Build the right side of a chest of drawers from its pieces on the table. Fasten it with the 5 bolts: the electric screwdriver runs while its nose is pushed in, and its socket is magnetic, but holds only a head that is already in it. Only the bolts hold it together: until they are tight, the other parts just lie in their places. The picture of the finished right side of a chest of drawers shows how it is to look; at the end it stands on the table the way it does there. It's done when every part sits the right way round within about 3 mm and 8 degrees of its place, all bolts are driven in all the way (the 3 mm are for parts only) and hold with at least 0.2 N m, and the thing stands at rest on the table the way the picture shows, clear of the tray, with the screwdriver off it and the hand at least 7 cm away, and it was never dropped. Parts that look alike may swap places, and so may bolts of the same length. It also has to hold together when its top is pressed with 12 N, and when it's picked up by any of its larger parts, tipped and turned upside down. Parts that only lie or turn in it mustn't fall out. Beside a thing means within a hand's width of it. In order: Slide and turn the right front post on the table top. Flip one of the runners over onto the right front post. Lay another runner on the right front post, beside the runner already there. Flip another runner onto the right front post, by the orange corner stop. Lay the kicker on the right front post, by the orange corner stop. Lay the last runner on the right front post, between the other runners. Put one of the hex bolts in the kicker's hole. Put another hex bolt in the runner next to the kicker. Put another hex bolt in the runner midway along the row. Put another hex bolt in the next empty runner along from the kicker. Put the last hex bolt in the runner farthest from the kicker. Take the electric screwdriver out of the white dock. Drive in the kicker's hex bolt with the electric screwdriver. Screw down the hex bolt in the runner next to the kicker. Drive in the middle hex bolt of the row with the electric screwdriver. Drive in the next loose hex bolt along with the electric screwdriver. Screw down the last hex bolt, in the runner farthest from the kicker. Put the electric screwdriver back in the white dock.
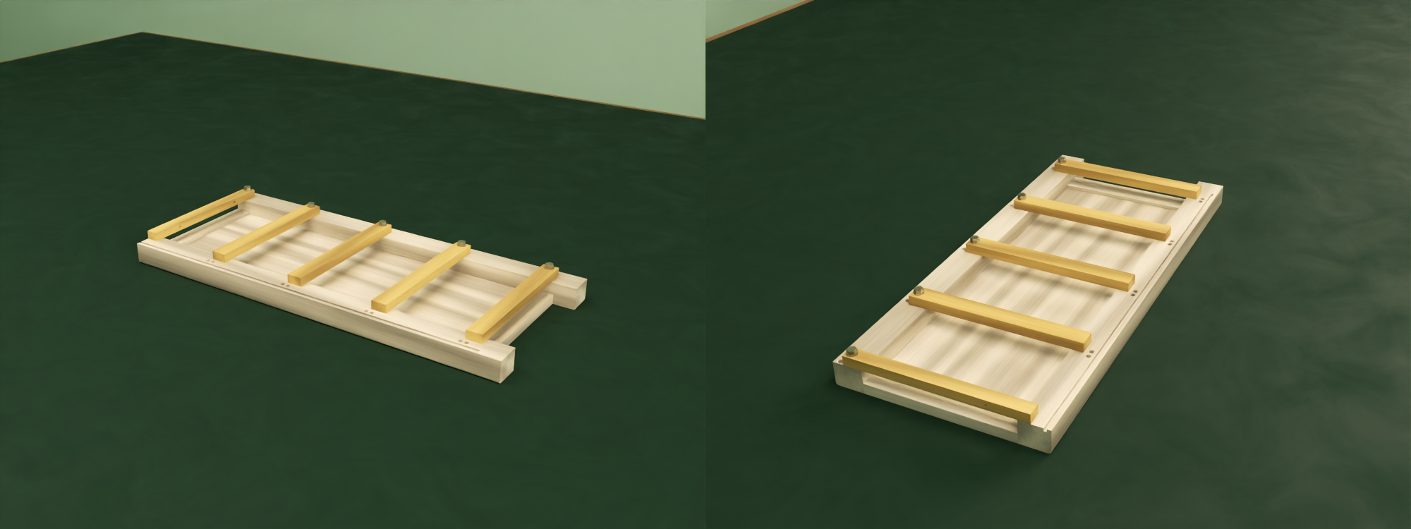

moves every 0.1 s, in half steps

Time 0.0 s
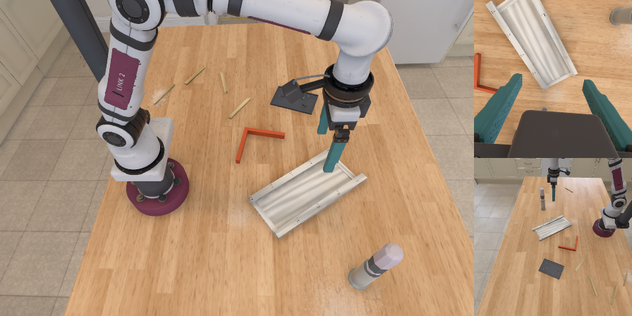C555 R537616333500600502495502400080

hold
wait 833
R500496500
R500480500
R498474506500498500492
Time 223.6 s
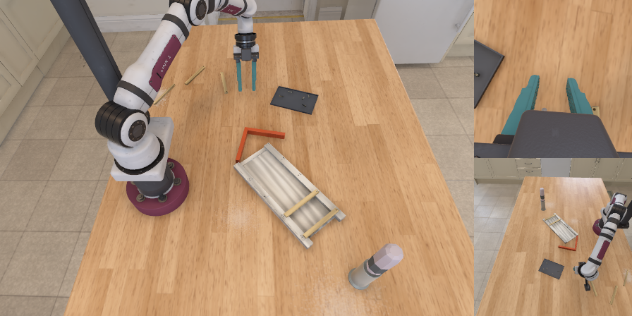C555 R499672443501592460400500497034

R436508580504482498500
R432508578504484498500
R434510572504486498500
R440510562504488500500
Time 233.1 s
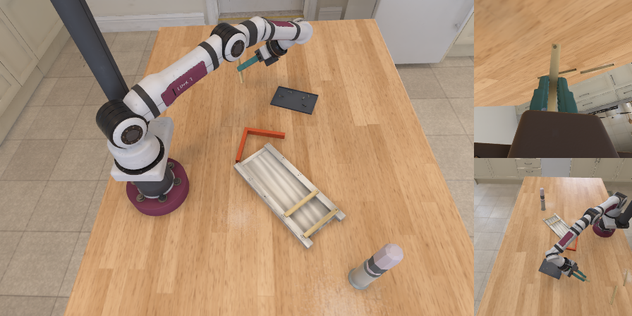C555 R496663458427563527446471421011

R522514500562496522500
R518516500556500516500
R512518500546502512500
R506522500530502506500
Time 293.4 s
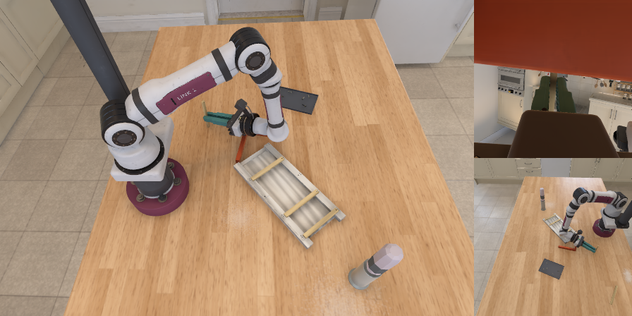C555 R467670409416524548450499413008

R500474500
R504464496492498498500
R514466488472496494500
R524476478454496490500
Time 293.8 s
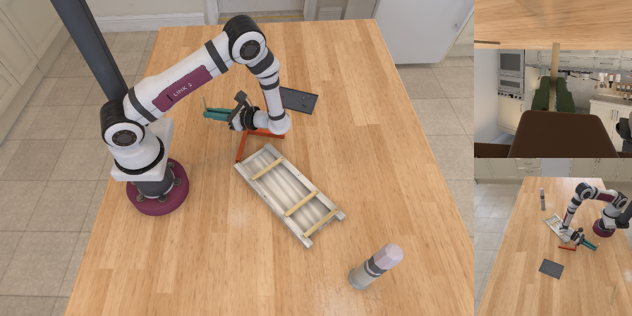C555 R468664408416531545451493413008

R528486474442502486500
R530494472436508484500
R532498470436514484500
R534502468436518482500
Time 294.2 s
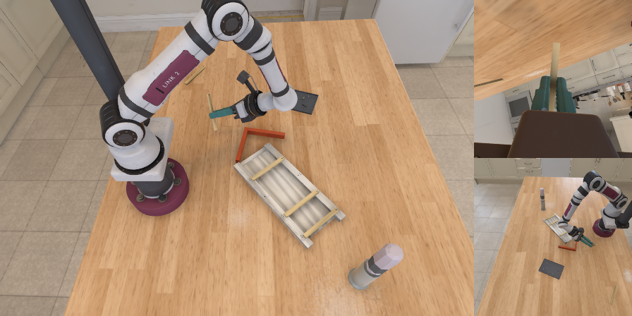C555 R474662403422555529445462426008

R534502466438524480500
R534504466442530480500
R534504466446534480500
R536506466446536480500
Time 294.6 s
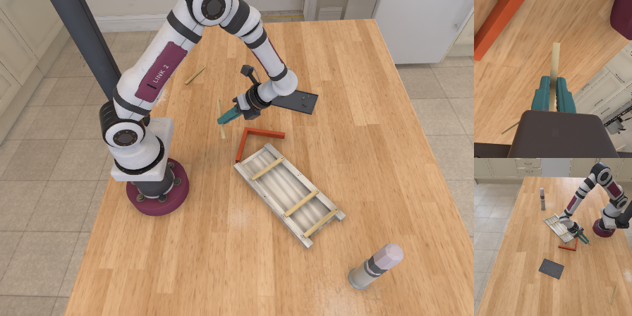C555 R481663396436575516427446459008

R536508466448538478500
R536510466452542478500
R536510466456546476500
R536510466458548476500
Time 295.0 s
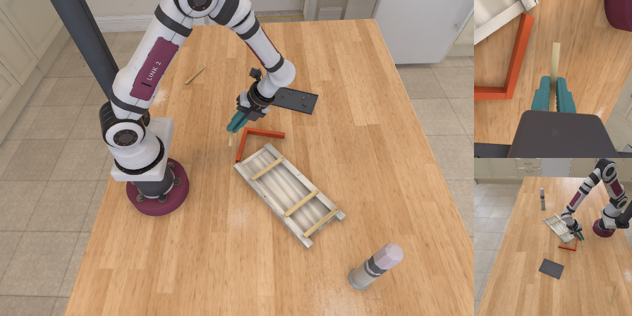C555 R489665389451587505413451502008

R534512466460550476500
R532514466462550476500
R530514468464552476500
R528516470466554474500
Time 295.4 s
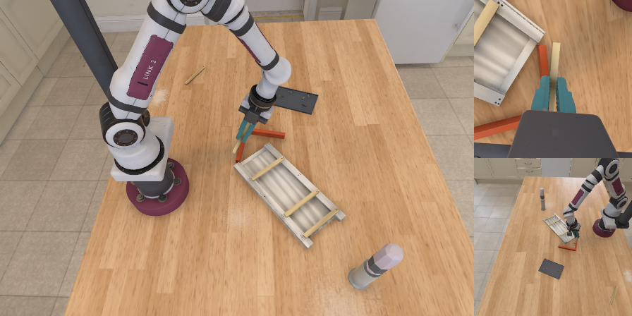C555 R496667381466594495415472545008

R526518472470554474500
R524520476474552476500
R520524482480546480500
R514526486486534484500
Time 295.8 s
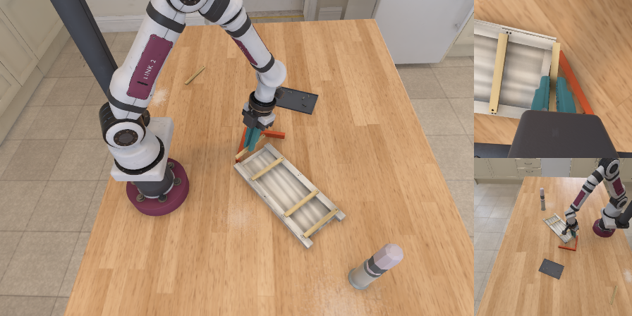C555 R501671376479597487435496576008

R508528490492518490500
R504524496
hold
hold
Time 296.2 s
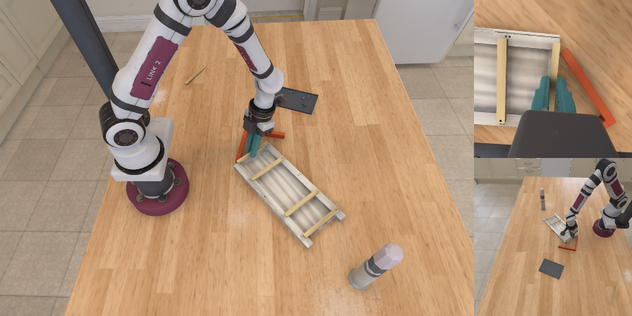C555 R502676375482597485442501581008

hold
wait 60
R500502500
hold
R502504500
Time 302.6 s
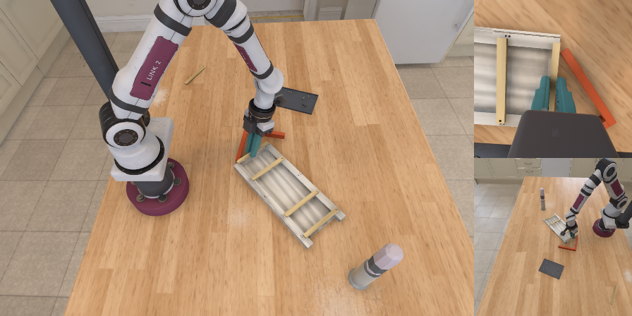C555 R502676375482597485442501581008

R500504500
R500506500
hold
R500504500
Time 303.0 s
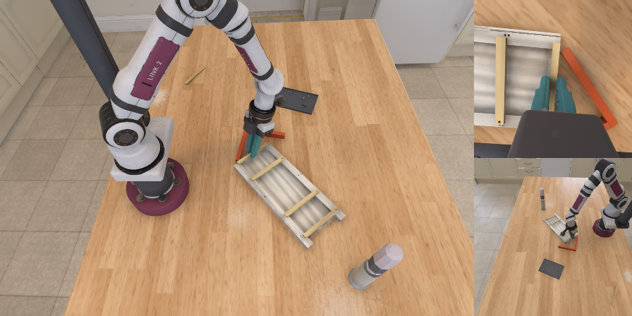C555 R502677375482597485442501581008

R500504500500500500514
R500504500500500500513
hold
hold
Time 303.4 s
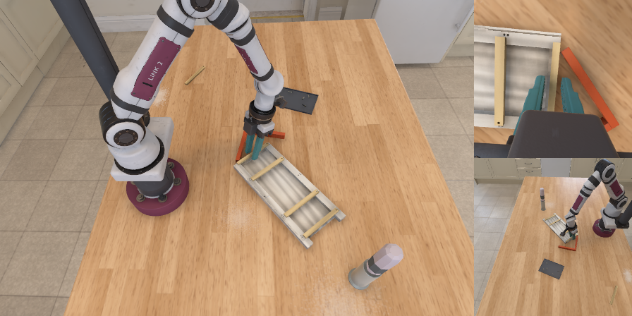C555 R502678375482597485442501581021

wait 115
R500490500
R500472500
R498464508500492502500
R494468526504472504500
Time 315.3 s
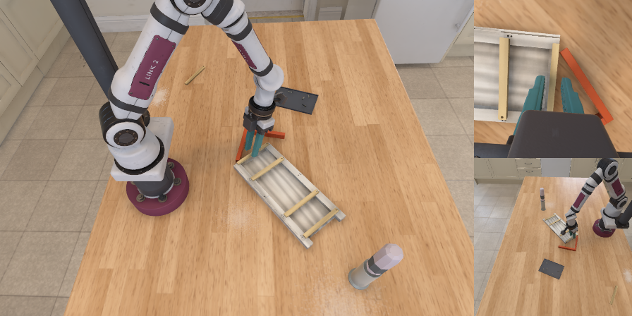C555 R502674375482597485441501581021

R490478540506452508504
R486490548508442510500
R484496552510436512500
R484498554510436512500
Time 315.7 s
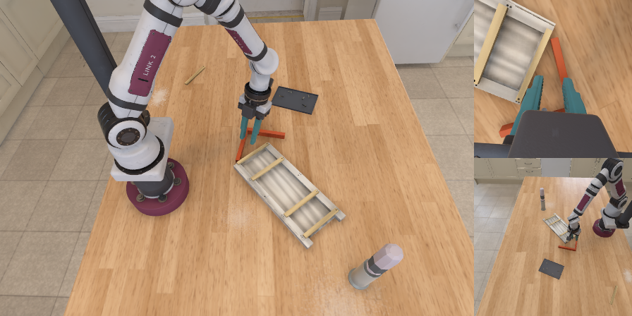C555 R499670385482597483414493551025

R482500556510436512500
R480500560510436510500
R478502562510438510500
R478502562508438512504
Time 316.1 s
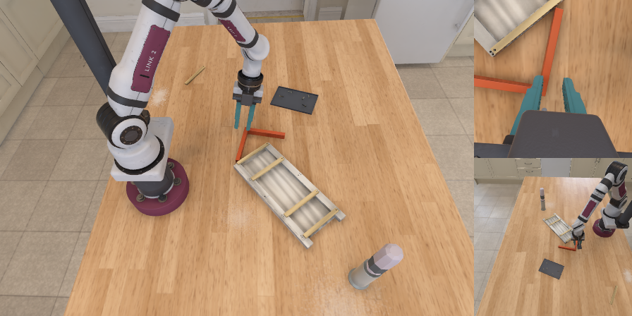C555 R495670397484597481401485507025

R476502564508438512500
R476500566510438512500
R474502566510440510500
R474502568510440510500
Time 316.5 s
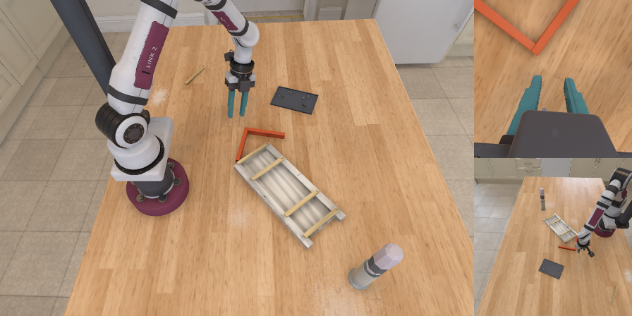C555 R491670409485597479408479468029

R474500568510440510500
R472500566510442512500
R468502566510442510505
R464504566510442510500
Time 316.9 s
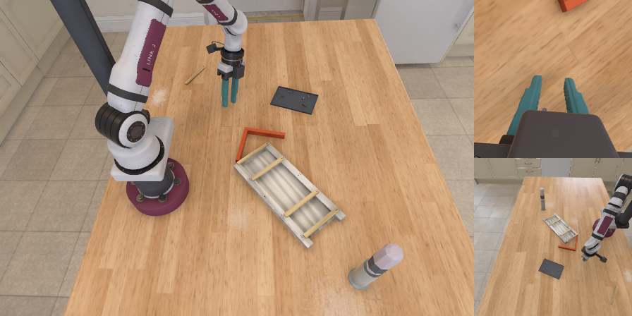C555 R483670425488597479435476428029

R462504566510442510503
R462504568510442512500
R460502568510442510500
R458504566510442510500
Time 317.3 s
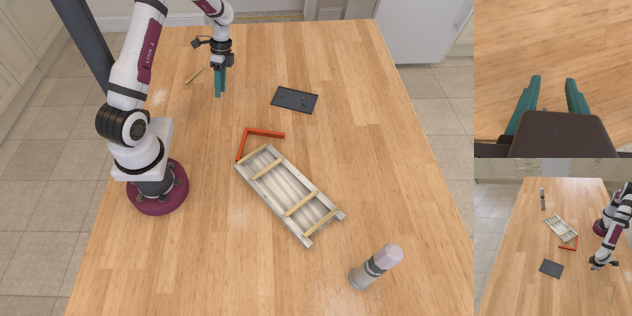C555 R476671436489597479467477408032

R456506564510442510500
R454508564510442510500
R454506564512442510500
R456506564512442512505
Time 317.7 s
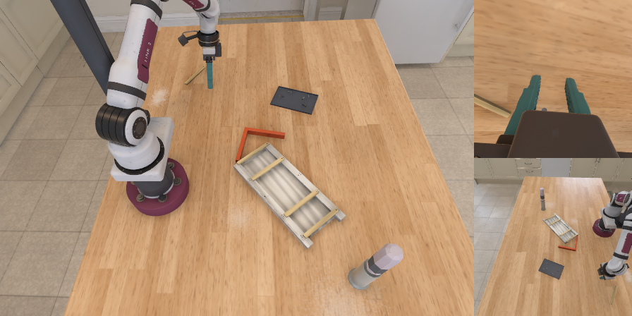C555 R467671449491598481509482402032

R456508560510442512500
R454510556510440510500
R454510554510440510500
R454508552510440512497
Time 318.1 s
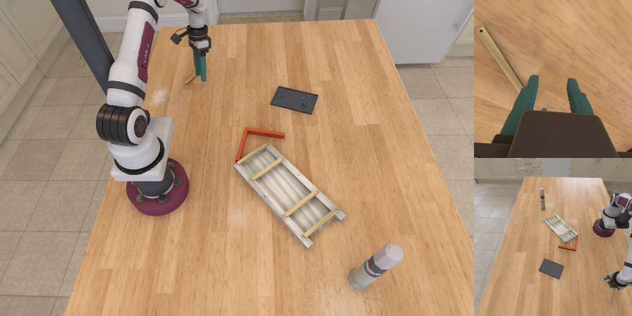C555 R456673462491598484555491417037

R458508546510444512500
R464510536508450510500
R472512528506462506500
R478514522504480504500
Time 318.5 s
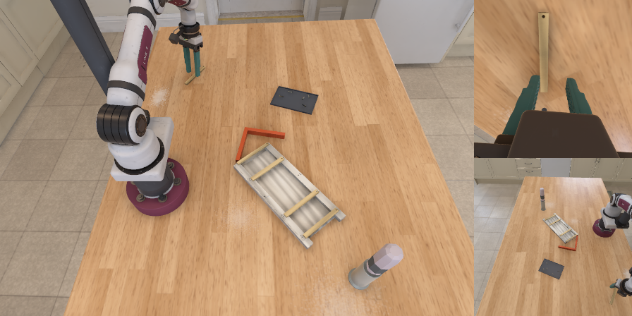C555 R449675470490598485581499441034

R486512514
R494506508502498502500
R498504502
hold
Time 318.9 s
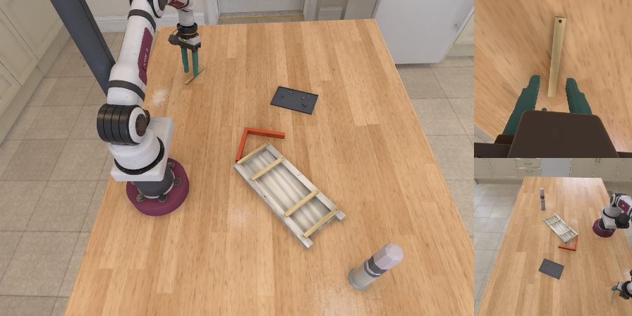C555 R447677472489598486583501444034

hold
hold
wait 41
R500500500500500500490
R504508506
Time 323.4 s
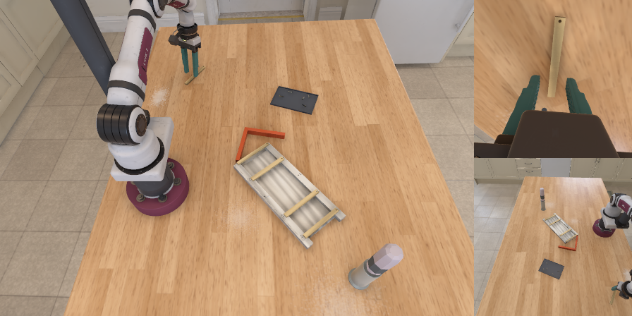C555 R447677472489598486583501444027

R510518512
R508522510
R504522506
R502514502
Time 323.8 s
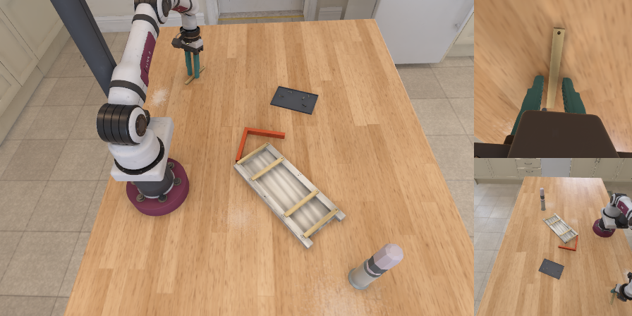C555 R448681474489598486583501444024

hold
hold
R500500500500502500476
hold
R500500500500500500500
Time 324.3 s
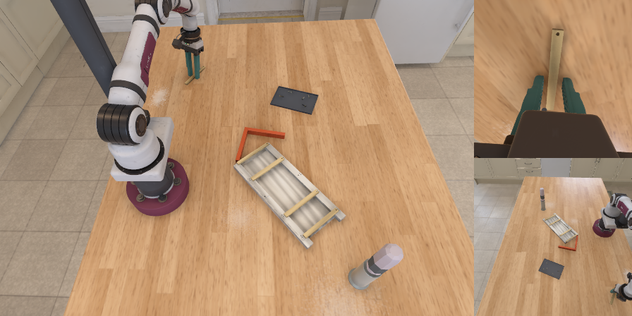C555 R448681474489598486582501443023

hold
hold
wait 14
R500498500
R500482500
